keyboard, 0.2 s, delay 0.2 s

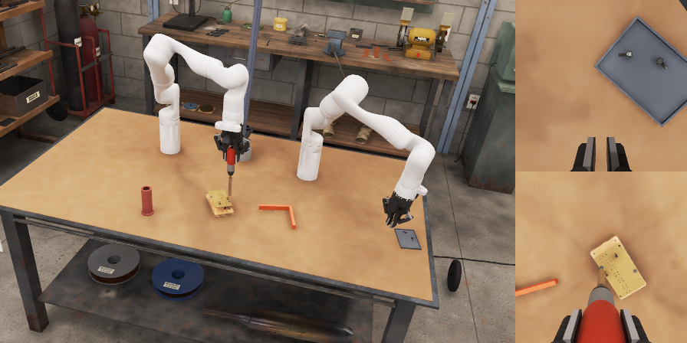R -31 878 1537, 1 100 1, -97 1 23, 34. L 577 1038 1409, -6 99 14, 63 15 -76, 10. Camera 1125, 4 52 85, 100 -8 0

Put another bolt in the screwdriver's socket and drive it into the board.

R> x34 L> d30 f5 s2 k2 q14 l2
